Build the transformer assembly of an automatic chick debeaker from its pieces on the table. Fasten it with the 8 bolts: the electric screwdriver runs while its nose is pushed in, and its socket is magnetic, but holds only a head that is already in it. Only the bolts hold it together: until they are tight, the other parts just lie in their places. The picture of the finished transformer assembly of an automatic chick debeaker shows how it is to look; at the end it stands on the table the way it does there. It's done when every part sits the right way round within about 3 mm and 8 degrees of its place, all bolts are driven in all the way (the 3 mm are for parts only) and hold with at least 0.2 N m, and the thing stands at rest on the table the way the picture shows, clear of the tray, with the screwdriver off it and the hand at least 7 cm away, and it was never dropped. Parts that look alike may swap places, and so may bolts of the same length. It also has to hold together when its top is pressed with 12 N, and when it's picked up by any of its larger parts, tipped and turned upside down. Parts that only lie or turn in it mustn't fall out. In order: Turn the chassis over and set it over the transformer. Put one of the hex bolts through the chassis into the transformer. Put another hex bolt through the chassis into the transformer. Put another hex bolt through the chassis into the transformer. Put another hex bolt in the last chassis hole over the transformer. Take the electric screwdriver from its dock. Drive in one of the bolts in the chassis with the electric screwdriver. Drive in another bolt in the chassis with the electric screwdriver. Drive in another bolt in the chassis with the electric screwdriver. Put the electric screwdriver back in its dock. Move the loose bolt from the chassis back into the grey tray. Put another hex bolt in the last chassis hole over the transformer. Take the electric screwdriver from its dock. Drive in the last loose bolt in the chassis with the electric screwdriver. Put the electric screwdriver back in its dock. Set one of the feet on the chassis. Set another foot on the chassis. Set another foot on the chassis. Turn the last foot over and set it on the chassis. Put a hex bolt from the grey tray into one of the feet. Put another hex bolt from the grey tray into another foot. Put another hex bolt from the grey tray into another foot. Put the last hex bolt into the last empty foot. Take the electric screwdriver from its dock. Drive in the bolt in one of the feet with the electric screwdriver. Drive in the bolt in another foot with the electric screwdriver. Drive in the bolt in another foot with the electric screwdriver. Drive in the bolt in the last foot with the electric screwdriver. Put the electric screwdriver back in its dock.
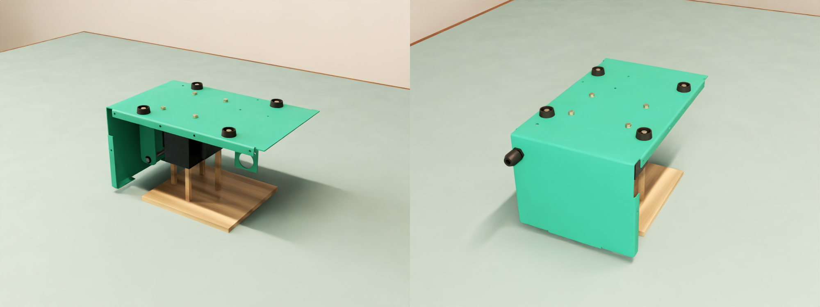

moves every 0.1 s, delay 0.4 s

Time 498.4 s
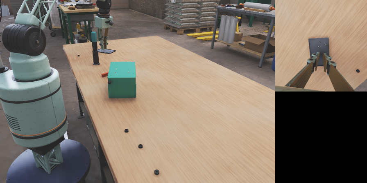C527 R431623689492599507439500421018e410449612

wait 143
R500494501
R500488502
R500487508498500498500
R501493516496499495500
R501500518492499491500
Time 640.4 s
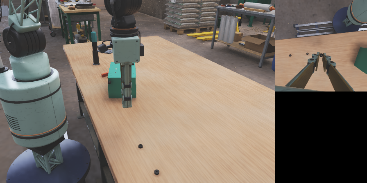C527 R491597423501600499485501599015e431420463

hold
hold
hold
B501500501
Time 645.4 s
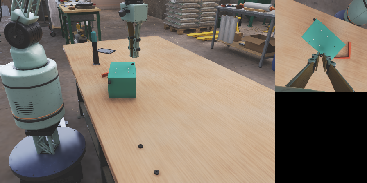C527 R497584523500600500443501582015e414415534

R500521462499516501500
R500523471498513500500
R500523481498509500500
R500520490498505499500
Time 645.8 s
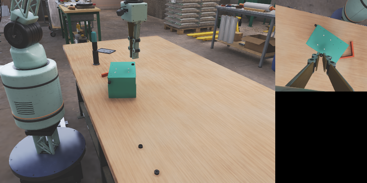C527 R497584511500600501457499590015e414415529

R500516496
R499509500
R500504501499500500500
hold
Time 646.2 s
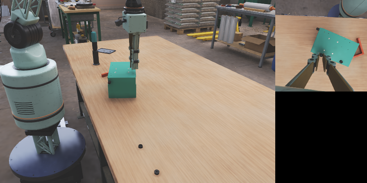C527 R497595500500600501473499596015e423420521

R500500500
hold
hold
hold
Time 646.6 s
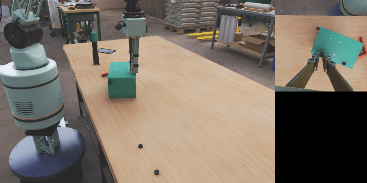C527 R497597500500600500473500596015e424421521

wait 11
R500502500
R500504499501500500500
hold
R500502499
R500501500
R500502500
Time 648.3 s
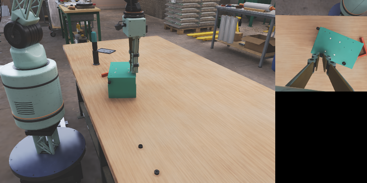C527 R497597500500600500473500596015e425421521

R500502501
R500502500
R500500500
hold
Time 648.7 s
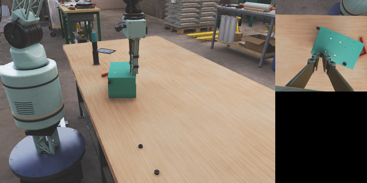C527 R497599500500600501473499596015e425422520

hold
hold
hold
hold
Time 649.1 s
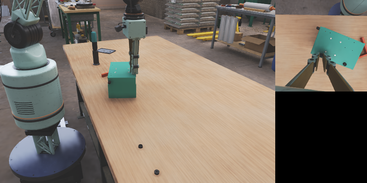C527 R497599500500600501473499596015e426422520

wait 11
R500500500500500500515
hold
hold
hold
R500500500500500500509
hold
hold
hold
hold
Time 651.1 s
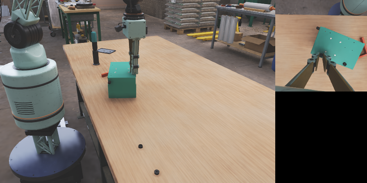C527 R497599500500600501473499596024e426422520

hold
hold
hold
hold
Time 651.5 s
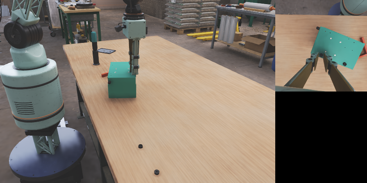C527 R497599500500600501473499596024e426422520

hold
hold
hold
hold
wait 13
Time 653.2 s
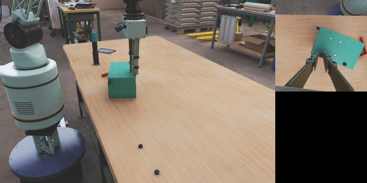C527 R497599500500600501473499596024e426422520

hold
hold
hold
hold
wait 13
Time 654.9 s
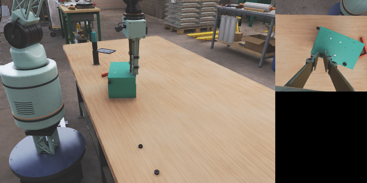C527 R497599500500600501473499596024e426422520

hold
hold
hold
hold
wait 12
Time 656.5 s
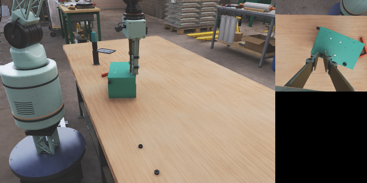C527 R497599500500600501473499596024e426422520

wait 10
R500495499
R500488498
R501483490
R502483477500501500500
R503490462500503500500
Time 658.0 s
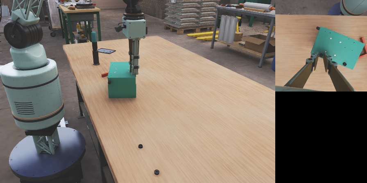C527 R497599500500600501473499596024e425422520

R504498451500505500503
R505507446500505501500
R505511444499506501504
R505512444498506500500
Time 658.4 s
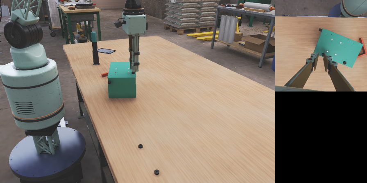C527 R497593495500600501474499596024e422420519

R504514445498506500500
R504514446498506500500
R505515445498506499504
R505515445498506499500
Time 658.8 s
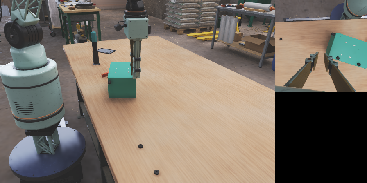C527 R499594471500600502482498598028e426426503

R505515445498506499500
R505515446497506500500
R504515446497506500500
R505517446497506499500
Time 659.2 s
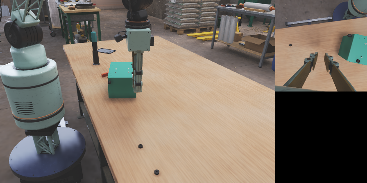C527 R501600449500600503490497599032e431433489

R505518446498506499505
R505521448498506499500
R505525451497505500500
R503526461497504499497
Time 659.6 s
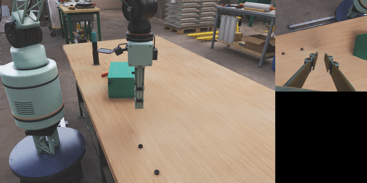C527 R503606426499600502499498600032e435443475

R503526473
R501522485
R501520494
R500512498
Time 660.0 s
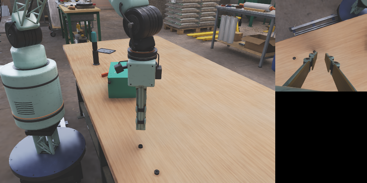C527 R505615405499600502506498600037e439455462

hold
R500500501499500500500
hold
hold
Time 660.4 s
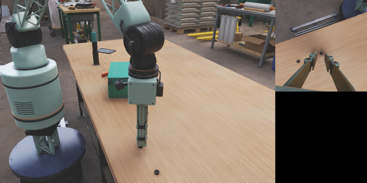C527 R505623400500600502508498600034e441459458

hold
hold
hold
hold
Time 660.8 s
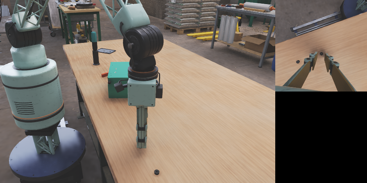C527 R505624400500600500508500600034e441459458

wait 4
R500501500500500500496
R500503500
R500505501500500500493
R499506501
R499506501500500500497
R500505500
R501504500
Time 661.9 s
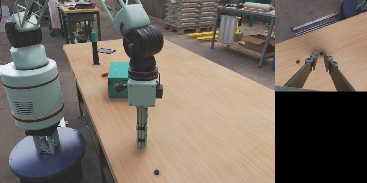C527 R505624400500600500508500600030e441459458

R500504500
R500504500
R500503499
R500502499
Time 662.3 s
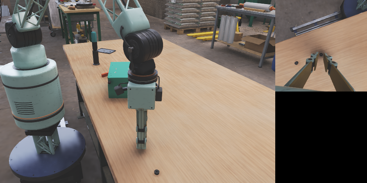C527 R505627400500600500508500600024e442461457

R500502500
R500503500
R500503500
R500500500
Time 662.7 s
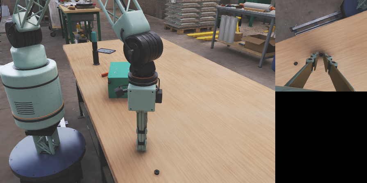C527 R505628400500600500508500600024e443462457

hold
hold
hold
hold
hold
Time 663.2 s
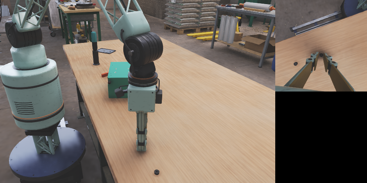C527 R505629400500600500508500600024e443462457

hold
hold
hold
hold
hold
R500500500500500500486
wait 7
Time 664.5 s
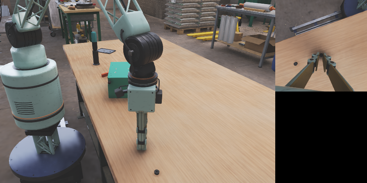C527 R505629400500600500508500600015e443462457

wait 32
R500497500
R500491501
R498483505
R496477513500499500500
R492473523500497500500
R488473534500495501500
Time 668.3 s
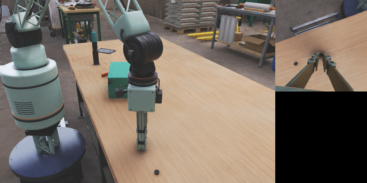C527 R505628400500600500508500600015e442462457

R485475541501494501500
R483478545501493501500
R483481547502492502500
R483482549502492502500
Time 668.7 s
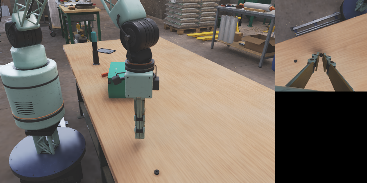C527 R503619406501600499505501600015e439454462

R483484548502492502500
R482484548502492502500
R482485548502492502500
R482485549502491501500
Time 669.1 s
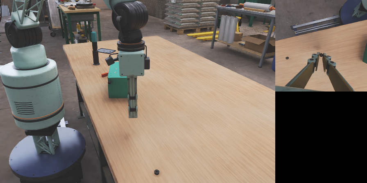C527 R496610425502600498495502600015e432441476

R482485549502491501500
R482485549503492502500
R483485549503492502500
R483485548502492502500
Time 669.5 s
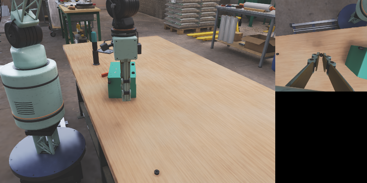C527 R489603445501600498483502599015e425430489

R483486549502492501500
R482487549502492501500
R482489549503493501500
R483493548503493501500
